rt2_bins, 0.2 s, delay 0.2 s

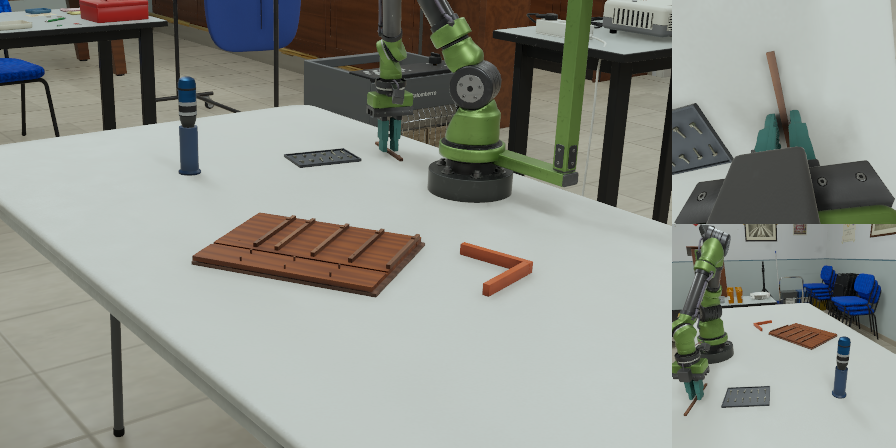R -40 -314 17, 0 1 -100, -96 28 0, 16. Camera 1341 1396 598, -55 -76 -33, -81 58 2

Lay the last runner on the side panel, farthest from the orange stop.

0 128 128 128 128 128 128 211
